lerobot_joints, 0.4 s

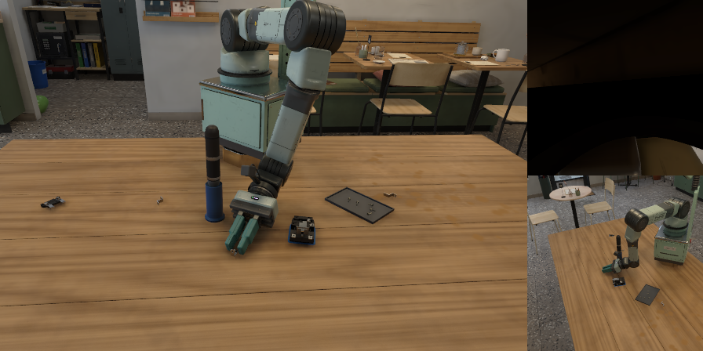R joints -65 77 -11 115 -141 68 17, 395 300 18, 88 25 -39, -27 96 0, 18. Camera 868 742 508, -70 -55 -45, -63 77 3
{"j1.pos": -65.3, "j2.pos": 77.3, "j3.pos": -10.8, "j4.pos": 114.9, "j5.pos": -140.6, "j6.pos": 68.2, "j7.pos": 16.8, "grip.pos": 19}

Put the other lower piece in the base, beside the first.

{"j1.pos": -65.1, "j2.pos": 77.2, "j3.pos": -10.7, "j4.pos": 114.7, "j5.pos": -140.8, "j6.pos": 68.0, "j7.pos": 17.0, "grip.pos": 0}
